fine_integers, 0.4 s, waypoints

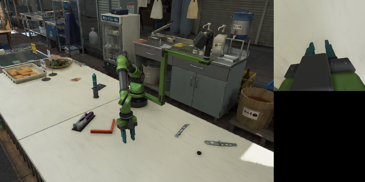R 396 348 79, 4 17 -99, 97 -26 0, 38. Camera 954 982 785, -62 -64 -45, -72 69 1
39577,34814,7854,-23996,-18476,-2081,3840

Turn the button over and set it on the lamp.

31496,48859,7456,-20189,-21473,-2526,3840
